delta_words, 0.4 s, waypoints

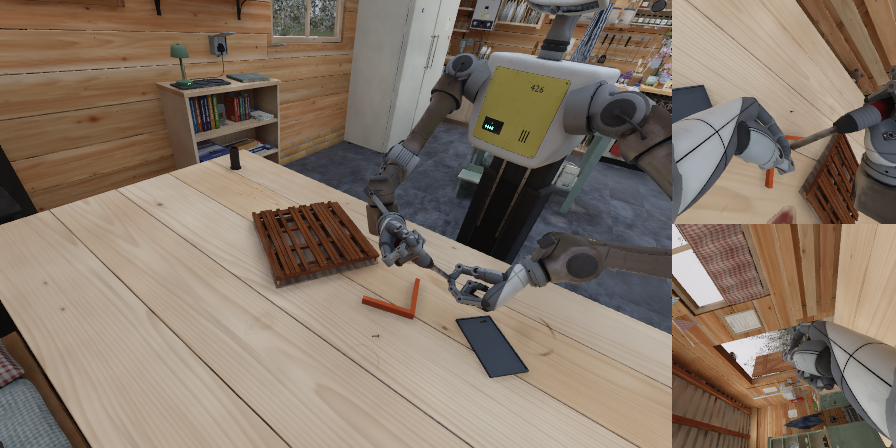R 183 294 420, 45 -70 -56, -45 36 -82, 0, tips 25 84 119, 25 83 97, 6 39 68, -12 34 64. L 300 468 489, -75 27 60, 31 -66 69, 0, tips 19 -45 122, 20 -56 123, 7 -48 68, -11 -46 61. Base. Camera 605, 5 57 82, 100 -9 0

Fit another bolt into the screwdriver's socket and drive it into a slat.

R near 1 tipaway 0 open 1t503513489i500494498m500502496r500503497 L right 0 tipaway 6 cw 6 tipleft 2t498491496i501507496m500500500r500500500 B500500500
